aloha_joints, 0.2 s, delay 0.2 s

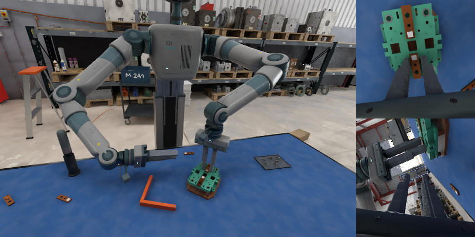R joints 43 47 -80 82 -14 53 -1, 535 -115 108, 0 100 -9, -50 -8 -86, 24. L joints 82 15 -112 89 -99 65 34, 589 24 58, 1 -1 -100, -69 -72 0, 23. Torso joints 773. Base. Camera 1069 -253 551, -86 24 -44, 25 97 4
[1.439, 0.256, -1.962, 1.561, -1.721, 1.142, 0.601, 0.18, 0.757, 0.827, -1.388, 1.436, -0.244, 0.930, -0.020, 0.19, 0.773, 0.000, 0.000, 0.000]

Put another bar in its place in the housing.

[1.444, 0.264, -1.955, 1.565, -1.706, 1.146, 0.590, 0.17, 0.786, 0.830, -1.413, 1.459, -0.295, 0.911, -0.019, 0.22, 0.773, 0.000, 0.000, 0.000]
